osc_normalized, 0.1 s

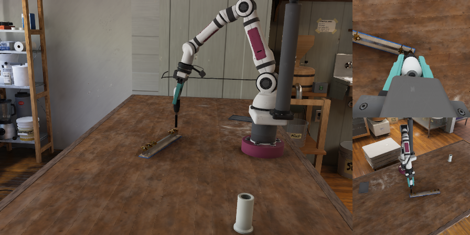R 377 -135 171, 24 -3 -97, -15 -99 0, 30. Camera 251 1308 470, 8 -96 -25, -100 -9 2

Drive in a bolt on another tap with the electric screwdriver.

[0.000, 0.017, -0.010, -0.008, -0.002, -0.007, 0.50]
